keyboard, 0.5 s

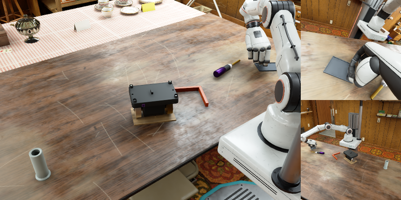R 569 750 1299, 20 98 -9, -2 -9 -100, 0, tips 25 59 154, 27 75 156, 9 64 89, -14 61 79, -31 59 72. Camera 766, 0 60 80, 100 0 0

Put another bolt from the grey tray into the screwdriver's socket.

> a46 r4 w50 i4 q16 l6
